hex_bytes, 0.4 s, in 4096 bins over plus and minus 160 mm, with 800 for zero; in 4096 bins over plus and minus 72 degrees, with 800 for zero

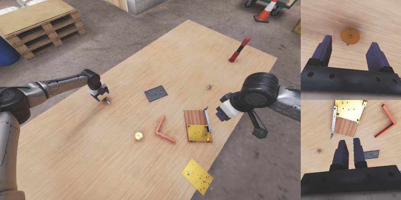R 290 436 183, -1 100 0, -90 -1 -44, 14. L -321 656 419, 0 100 0, 60 0 80, 70. Base. Head 8 60. Camera 728, 0 87 50, 100 0 0

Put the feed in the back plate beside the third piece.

800800800800800800DA67D57FA9808027FD800630800800800800800
